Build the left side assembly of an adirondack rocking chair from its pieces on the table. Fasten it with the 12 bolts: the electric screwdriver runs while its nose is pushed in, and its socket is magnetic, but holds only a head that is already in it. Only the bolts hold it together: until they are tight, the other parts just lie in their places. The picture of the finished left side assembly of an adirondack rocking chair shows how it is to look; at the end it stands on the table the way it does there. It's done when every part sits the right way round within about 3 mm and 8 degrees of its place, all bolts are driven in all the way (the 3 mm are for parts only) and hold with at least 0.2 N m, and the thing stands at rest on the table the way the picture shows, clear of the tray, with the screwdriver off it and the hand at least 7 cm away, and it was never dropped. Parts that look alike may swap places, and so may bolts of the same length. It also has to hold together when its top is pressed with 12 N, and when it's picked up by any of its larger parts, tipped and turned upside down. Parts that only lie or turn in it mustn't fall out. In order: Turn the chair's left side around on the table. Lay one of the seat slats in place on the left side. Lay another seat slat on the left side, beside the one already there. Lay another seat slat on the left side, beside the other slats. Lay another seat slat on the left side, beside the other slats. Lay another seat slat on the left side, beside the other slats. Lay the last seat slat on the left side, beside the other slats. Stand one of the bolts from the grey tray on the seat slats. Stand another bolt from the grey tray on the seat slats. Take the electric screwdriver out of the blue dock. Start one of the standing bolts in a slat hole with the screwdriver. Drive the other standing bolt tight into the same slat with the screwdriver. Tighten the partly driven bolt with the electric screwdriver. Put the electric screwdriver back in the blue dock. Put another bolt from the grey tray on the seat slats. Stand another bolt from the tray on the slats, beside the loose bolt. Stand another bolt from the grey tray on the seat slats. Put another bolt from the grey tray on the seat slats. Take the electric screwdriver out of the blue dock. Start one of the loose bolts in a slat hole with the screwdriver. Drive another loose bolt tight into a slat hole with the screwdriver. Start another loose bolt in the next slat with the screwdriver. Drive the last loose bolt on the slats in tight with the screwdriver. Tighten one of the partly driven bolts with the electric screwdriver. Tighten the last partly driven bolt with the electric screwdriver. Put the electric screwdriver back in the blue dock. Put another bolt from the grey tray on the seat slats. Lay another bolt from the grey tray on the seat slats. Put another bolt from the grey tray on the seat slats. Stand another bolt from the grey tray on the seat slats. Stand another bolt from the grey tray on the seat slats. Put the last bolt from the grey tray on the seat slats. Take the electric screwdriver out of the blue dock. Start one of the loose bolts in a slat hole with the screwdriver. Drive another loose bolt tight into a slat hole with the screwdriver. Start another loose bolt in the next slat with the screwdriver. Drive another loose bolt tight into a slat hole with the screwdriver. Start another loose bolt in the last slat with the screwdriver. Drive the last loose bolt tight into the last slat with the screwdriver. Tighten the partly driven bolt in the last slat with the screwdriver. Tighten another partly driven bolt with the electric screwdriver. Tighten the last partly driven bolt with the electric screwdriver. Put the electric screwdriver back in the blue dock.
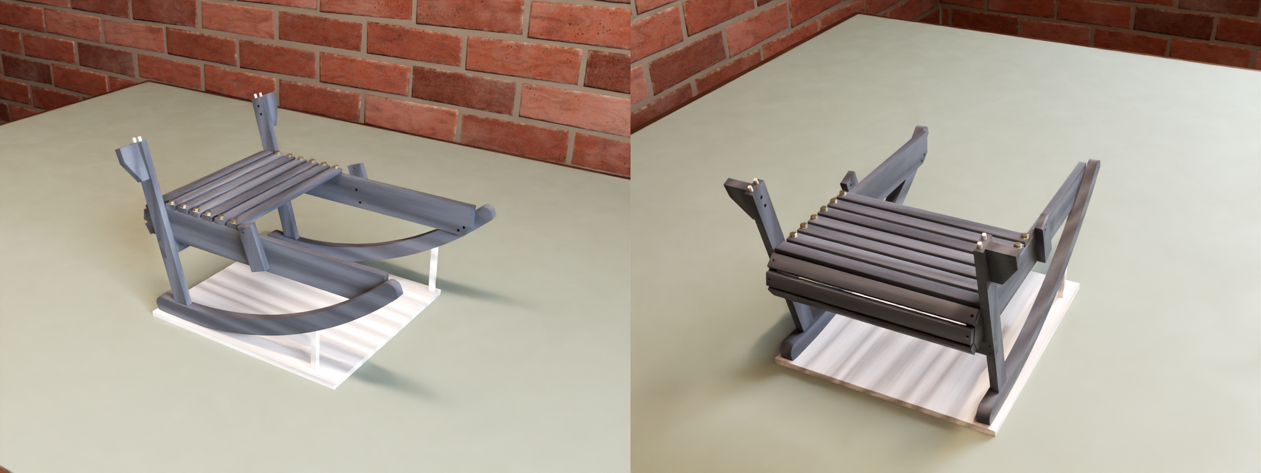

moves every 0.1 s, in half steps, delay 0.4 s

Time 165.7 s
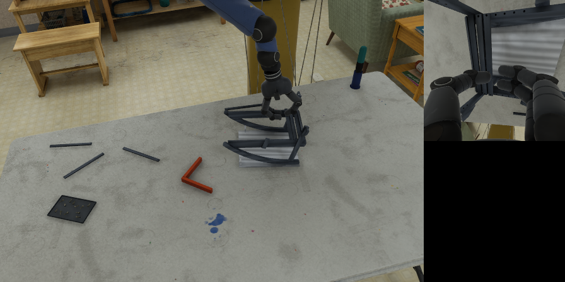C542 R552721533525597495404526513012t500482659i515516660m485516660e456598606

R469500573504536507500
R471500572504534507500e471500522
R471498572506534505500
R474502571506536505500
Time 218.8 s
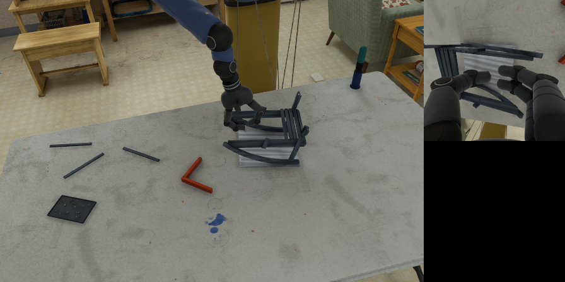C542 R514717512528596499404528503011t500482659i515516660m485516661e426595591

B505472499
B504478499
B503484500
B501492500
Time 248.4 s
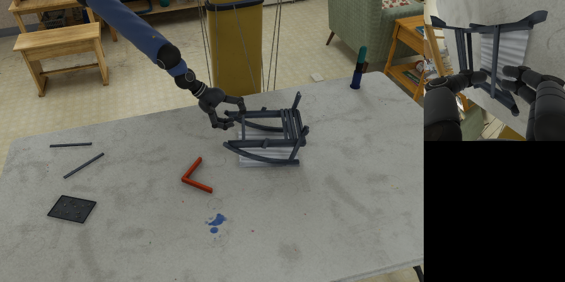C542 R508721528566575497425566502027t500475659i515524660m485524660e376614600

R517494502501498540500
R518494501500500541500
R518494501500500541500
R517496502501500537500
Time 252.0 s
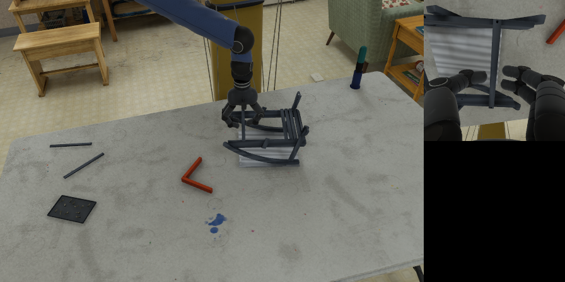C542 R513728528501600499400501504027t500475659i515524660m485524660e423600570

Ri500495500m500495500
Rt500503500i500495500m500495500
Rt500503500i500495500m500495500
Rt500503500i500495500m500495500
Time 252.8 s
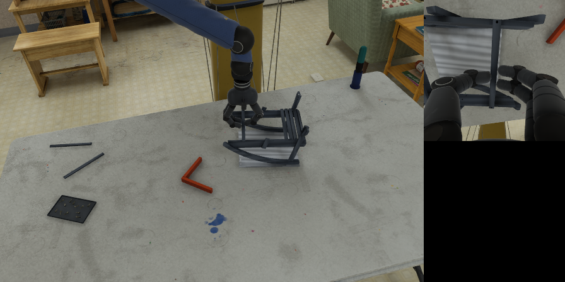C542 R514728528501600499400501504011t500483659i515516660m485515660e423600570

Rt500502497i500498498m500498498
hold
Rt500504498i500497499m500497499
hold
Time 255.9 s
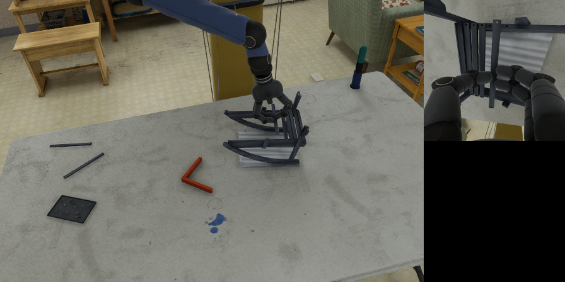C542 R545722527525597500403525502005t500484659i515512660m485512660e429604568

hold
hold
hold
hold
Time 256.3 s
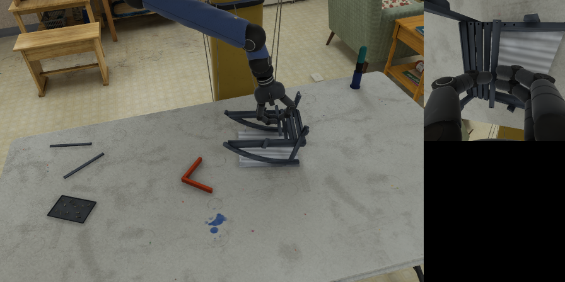C542 R547723528528596499404528503005t500484659i515512660m485512660e429606569

hold
hold
hold
Ri500495497
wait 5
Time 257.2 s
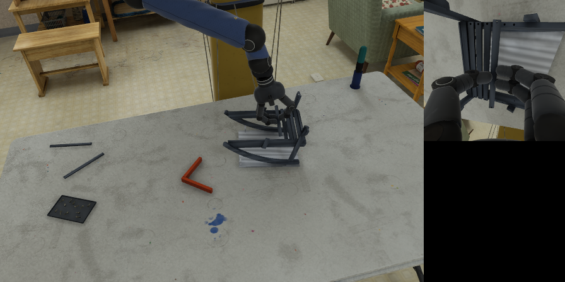C542 R547723528528596499404528503005t500484659i515512660m485512660e429606569

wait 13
R503498503
R506502503
R507506501
R507508501501500501500
R509510503t500505498
R507510501
R503506503
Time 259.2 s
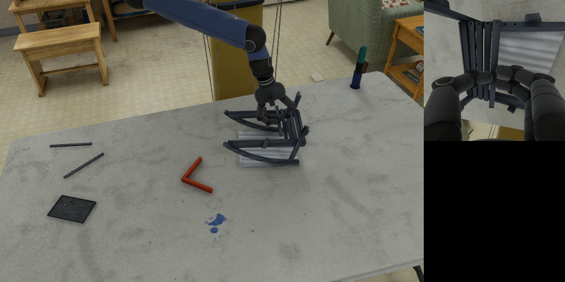C542 R548724528528596499404528503005t500484659i515512660m485512660e429606569

R501502501
R501500501
hold
hold
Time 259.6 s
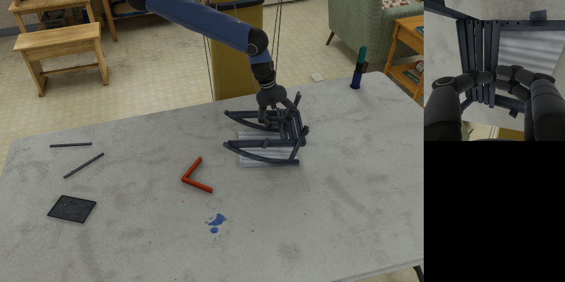C542 R549727527528596500404528503005t500484659i515512660m485512660e431608568

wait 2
R500498503
Rt500504498i500496497
Rt500502499i500498499m500499499
Rt500499500i500501500m500501500
Rt500498500i500502500m500502500
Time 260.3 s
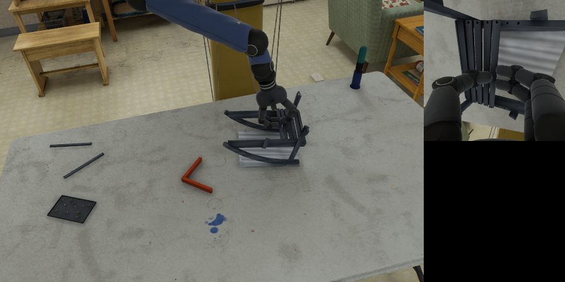C542 R549727527528596500404528503005t500484659i515512660m485512660e432608568

Rt500497500i500503500m500503500
Rt500498500i500503500m500504500
hold
Ri500502500
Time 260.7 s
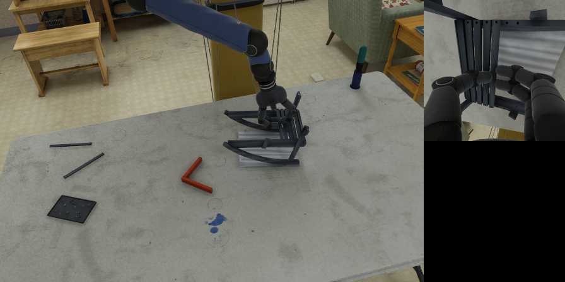C542 R548727527528596500404528503005t500484659i515512660m485512660e431608568

Rt500500499
hold
Rt500501500
hold
hold
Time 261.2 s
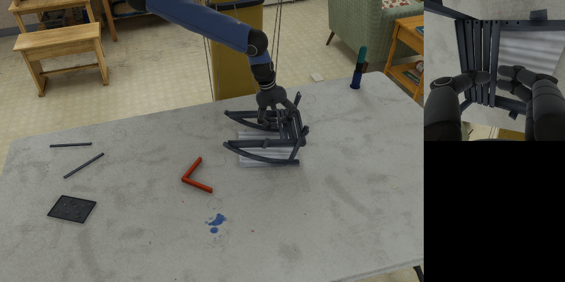C542 R549727527528596500404528503012t500482659i515516660m485516660e431608568

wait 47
R501494501
R500492503
R497488503
R494482503
R484478502499500501500
R472480501500502503500t500496500i500503500m500503500
R453484497501504501500t500492500i500507500m500507500
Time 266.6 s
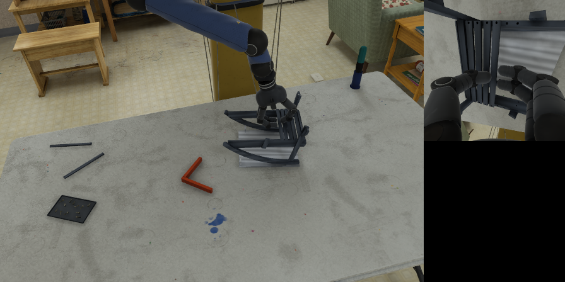C542 R548727527528596500404528503011t500483659i515516660m485516660e431608568

R438488496501506501500
R422496495500508503500e445490517
R409502494502510504500
R404508494502512504500
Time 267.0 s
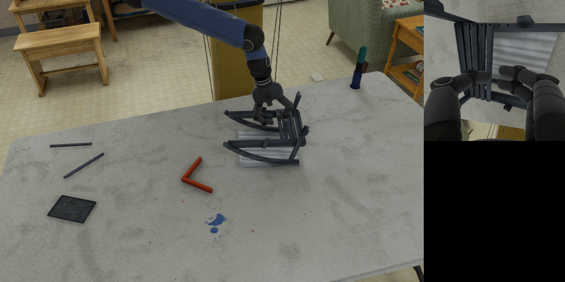C542 R545723527527596499404527503013t500482659i515517660m485517660e428606569

R404510494502510504500
R402512493502510504500
R404512491502512504500
R402514493503512506500
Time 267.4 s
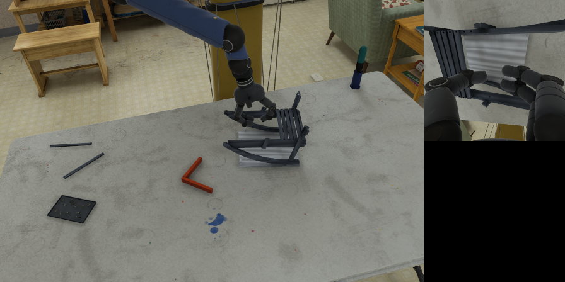C542 R525723526525597498404525510026t500475659i515523660m485523660e415603573

R402512493503510506500e450496527
R399512493500510506500
R399512493500510506500
R398510492502510504500
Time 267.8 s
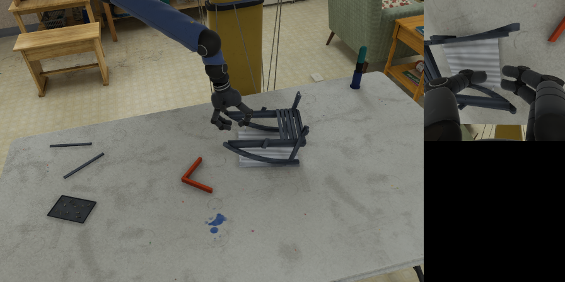C542 R503726524522597497404522519026t500475659i515523660m485523660e401604580

R399514493502512504500e458498529
R399512493502512504500
R401508491502510504500
R404510491500510506500
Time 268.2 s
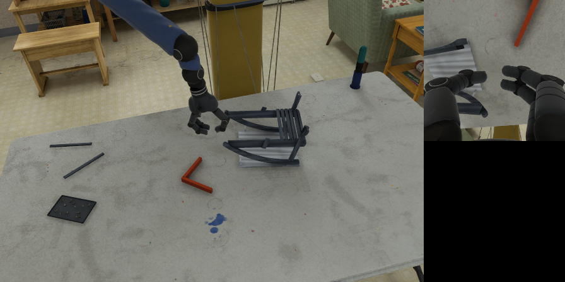C542 R483729522519598497405519526026t500475659i515523660m485523660e389603587

R406510491500512506500
R402512493503512506500
R399512493502510504500e477498522
R399510493500510506500
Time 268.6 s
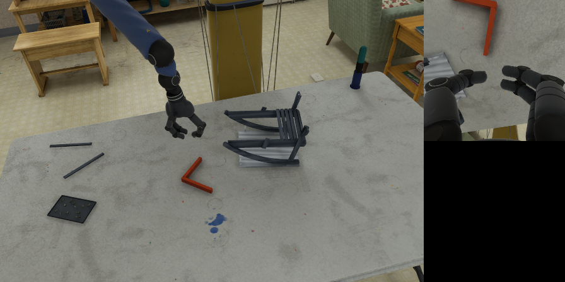C542 R461733521516599497407516534026t500475659i515523660m485523660e379602595

R402506493500512506500
R404508494502512504500
R404506491502510504500
R401510491500510506500
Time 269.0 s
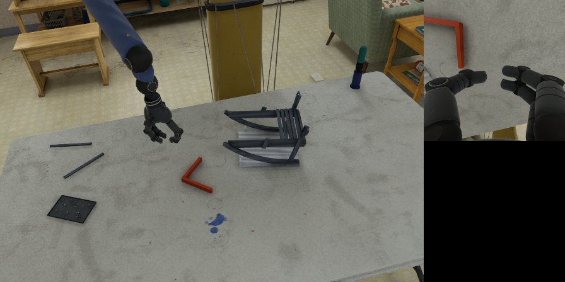C542 R439736519513599497410513541026t500475659i515523660m485523660e372602601

R402512493500512506500
R401512494500512506500
R399510493500510506500
R399510493500510506500
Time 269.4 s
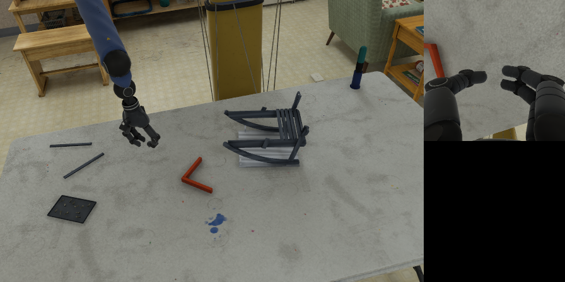C542 R414739517509600498414509550026t500475659i515523660m485523660e367602606

R402512496500512506500e504506496
R401512494500512506500
R401510491500510506500
R402510493500510506500
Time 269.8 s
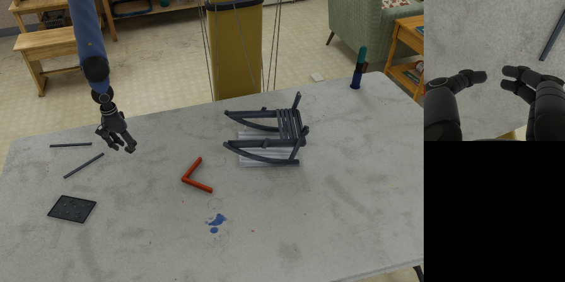C542 R392742515506600498418506557026t500475659i515523660m485523660e364603610

R411508493502510504500
R425504495502508504500
R439502497500508506500
R458500501
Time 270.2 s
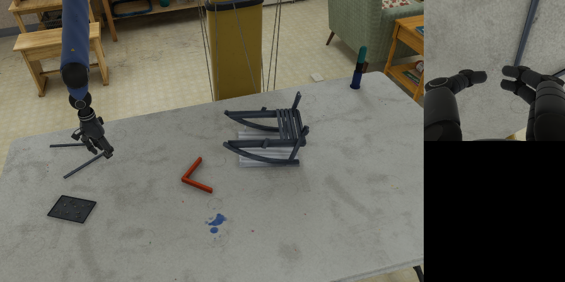C542 R369746514503600499423503563026t500475659i515523660m485523660e364604610

R475498501
R489496500499502501500
hold
hold
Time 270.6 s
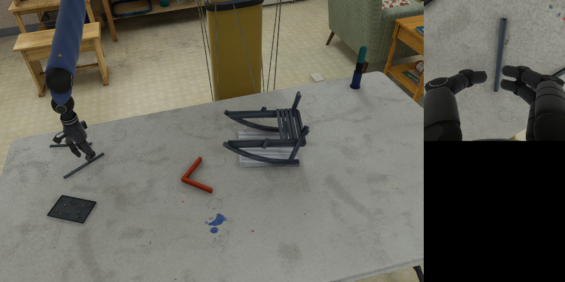C542 R354748512501600500427501568026t500475659i515523660m485523660e366607608

hold
hold
hold
hold
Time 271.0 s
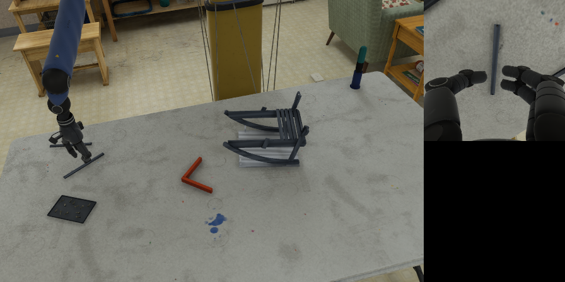C542 R351748512500600500427500569026t500475659i515523660m485523660e367607608

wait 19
R502496504
R502502504
R500508503
R500518503
R500528503
R500532506
R499526504
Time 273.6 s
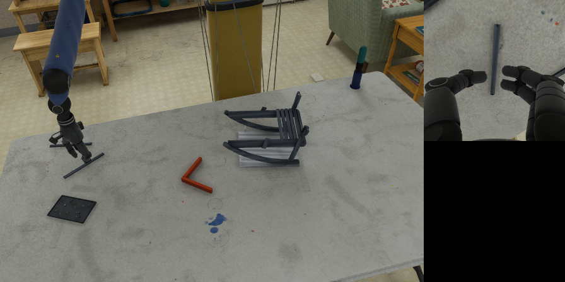C542 R351748512500600499428500569026t500475659i515523660m485523660e367608608

R500520506
R502514504
R500506503
R500502503
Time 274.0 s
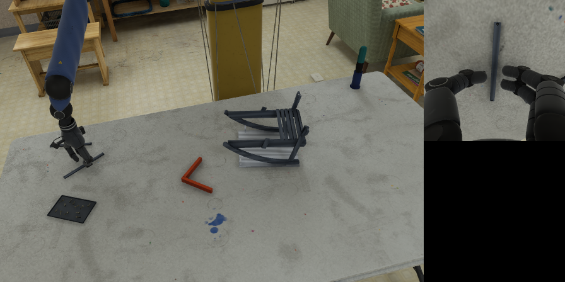C542 R350755512500600500428500569026t500475659i515523660m485523660e369612606

hold
hold
Rt500506500i500496500m500496500
Ri500495500m500495500
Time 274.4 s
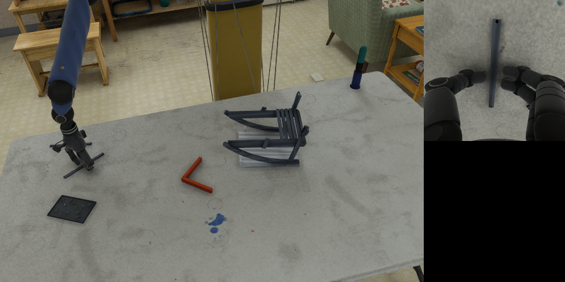C542 R350759512500600500427500569026t500475659i515523660m485523660e371614605

Rt500505500m500495500
Rt500503500i500495500m500495500
Rt500503500i500495500m500495500
Rt500503500i500495500m500495500
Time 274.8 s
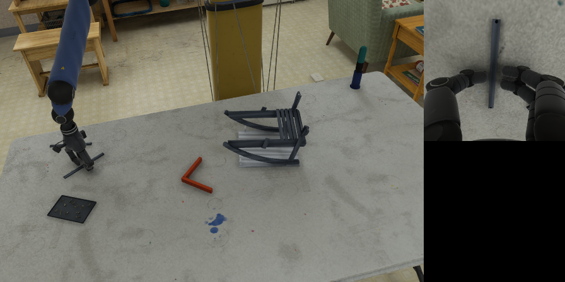C542 R350759512500600499427500569022t500477659i515521660m485522660e371614605

Rt500504500i500495500m500495500
Rt500504500i500495500m500495500
Rt500499499i500499500m500495500
Rt500501498i500499499m500499499
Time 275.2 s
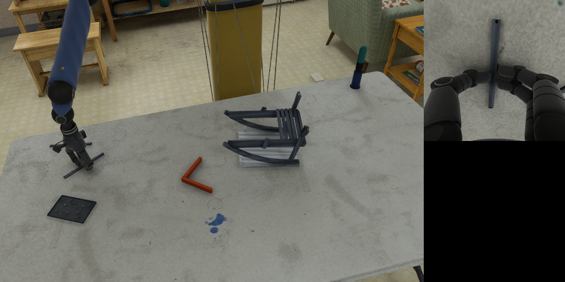C542 R350759512500600499427500569011t500482659i515515660m485515660e371614605

R503498503t500503497i500498498m500499498
Rt500503498i500499499
Rt500504499i500497499m500498499
Rm500497499
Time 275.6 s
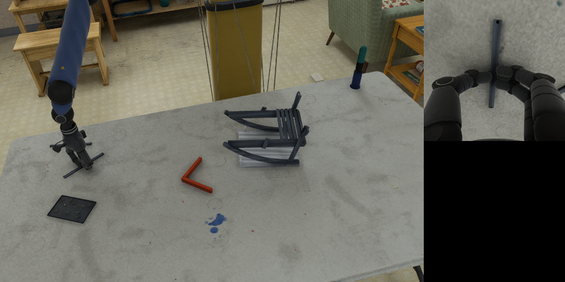C542 R350759512500600499428500569006t500484659i515512660m485512661e371614605

Rt500505499i500496499
Rt500505498m500496498
Ri500495498
hold
hold
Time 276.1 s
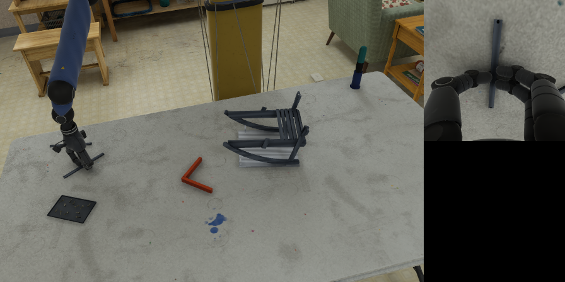C542 R350759512500600499428500569006t500484658i515512660m485512660e371614605

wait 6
R500496503
R502492504
R507482504500498500500
R513468504
R523452505499496499500
R533438506497492497500
R541424509497490497500
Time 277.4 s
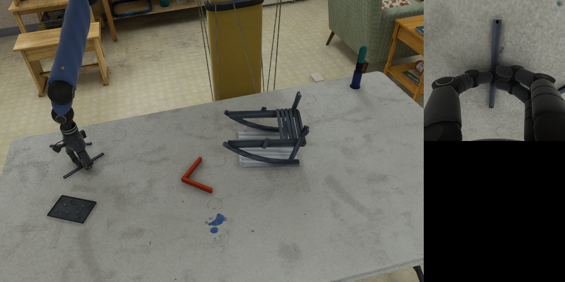C542 R350759512500600499428500569005t500484659i515512660m485512660e371614605

R553414508497490494500
R555410508498490493500
R555410508498488493500
R557414507497488494500
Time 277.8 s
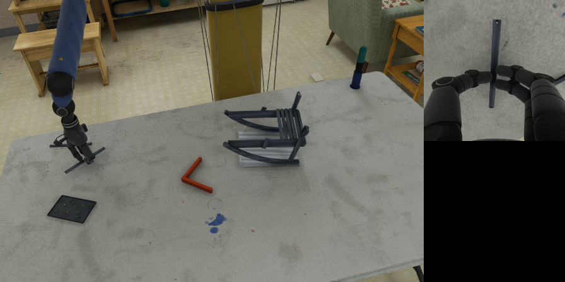C542 R354750513501600498425502566005t500484659i515512660m485512660e365608610

R561422508497488494500
R568436512498488493500
R577452512500488492500e500486500
R588468512500488492500
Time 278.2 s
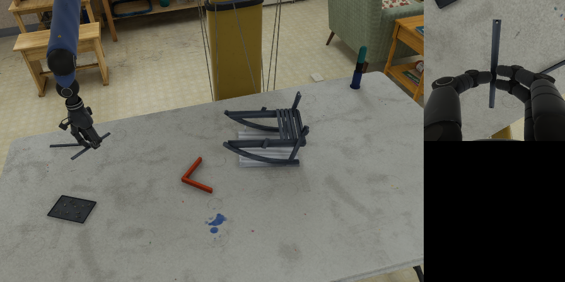C542 R364734514504600496421506561005t500484659i515512660m485512660e358598617

R597480511498488493500
R602488514498488493500
R605494514500488492500
R605498514500488492500e518504478
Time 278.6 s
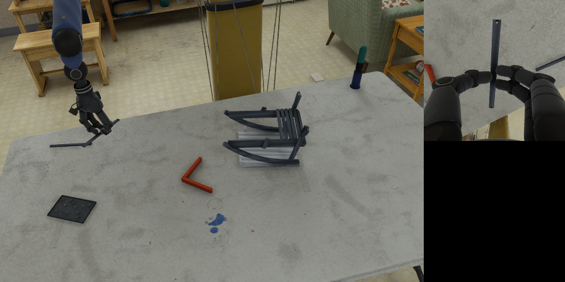C542 R380718516509599493415511552005t500484659i515512660m485512660e354593622

R608498514497488492500
R607496515497488492500
R604496516498488493500
R604500516498488493500
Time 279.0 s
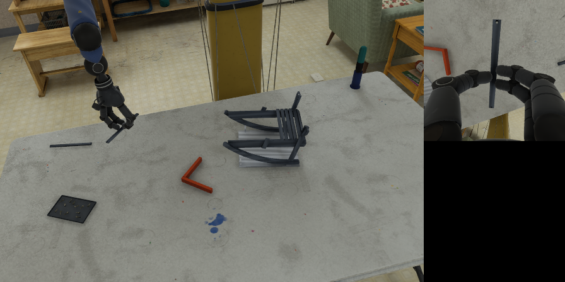C542 R399715517513599493412515545005t500484659i515512660m485512660e355594620

R604498513498488493500
R604498513498490493500
R605498514497488492500e530506468
R602498517497488492500
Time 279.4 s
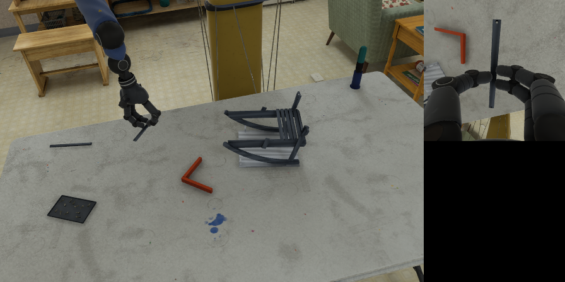C542 R425716520520598493409521536005t500484659i515512660m485512660e359594615

R602496517498488493500
R604498516498488493500i500495497
R608492511497488492500
R606494513497488492500
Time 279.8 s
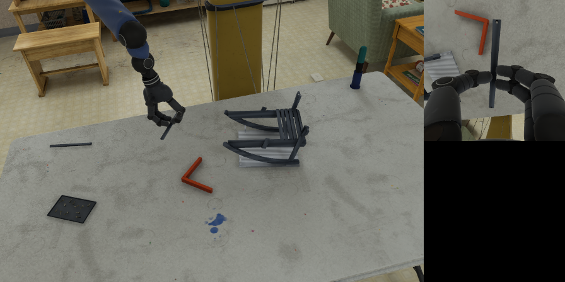C542 R448716522525597493407526527005t500484659i515512660m485512660e365596608

R605494514498490493500e546508463
R608492517498488493500m500497499
R607492515498488493500
R601500518498490493500
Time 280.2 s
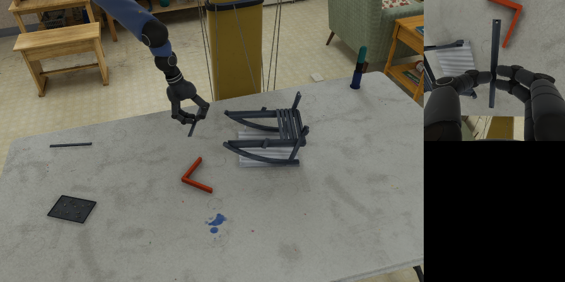C542 R471716524530595494407531518005t500484659i515512660m485512660e372598601

R595496513498490493500
R578496511498490493500e540508472
R563496510500492494500
R541496506
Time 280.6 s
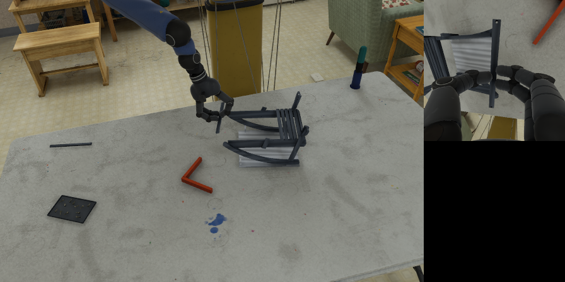C542 R494715526535594496407535510005t500484659i515512660m485512660e383600592

R527496503500498497500
R511498503
R503498503
hold
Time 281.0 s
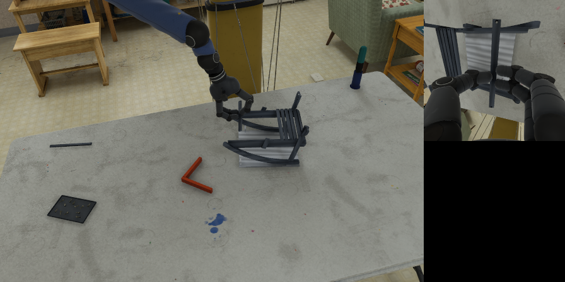C542 R510715528539592498408539504005t500484659i515512660m485512660e392602586

hold
hold
hold
hold
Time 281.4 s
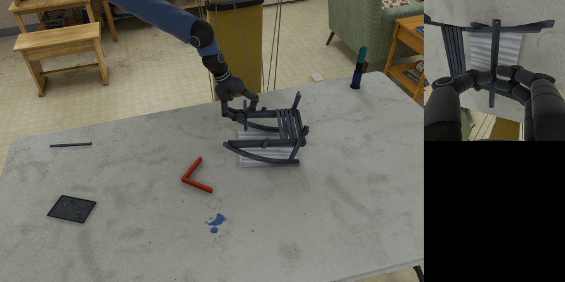C542 R515715528540592499408540502005t500484659i515512660m485512660e394603584

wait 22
R500500503500500494500
R500502503500500489500
R500504503499500480500
R500506503501500473500
R497510503501500467500
R497510503500500462500
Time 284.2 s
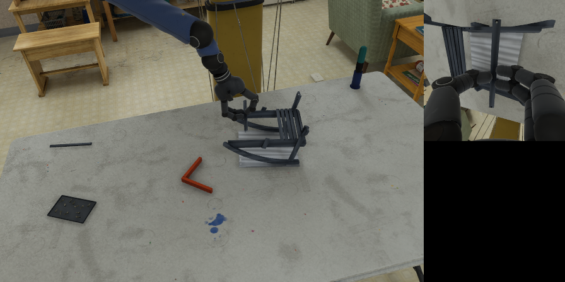C542 R515715528542591499409542502005t500484659i515512660m485512660e393603585

R497510503499500458500
R499512504497500459500
R499510504499500460500
R497512503500502459500
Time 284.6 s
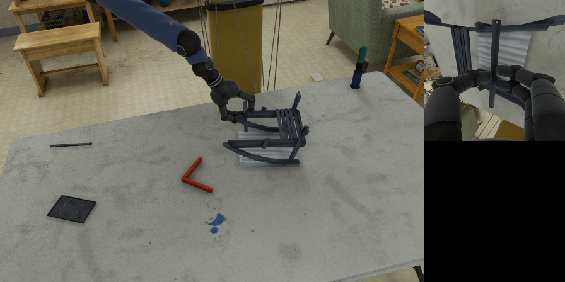C542 R515717528554584499416554502005t500484659i515512660m485512660e385609592

R499514501500502459500
R500514503499500458500
R500514503499500458500
R500516503499502460500
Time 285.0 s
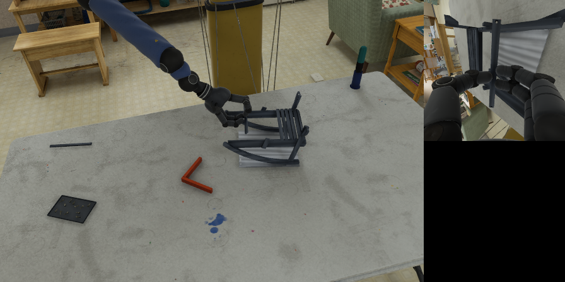C542 R515719529578563499437578501005t500484659i515512660m485512660e377619601

R500516503499502460500
R500516503499502460500
R500516503499502463500
R503512506499500469500
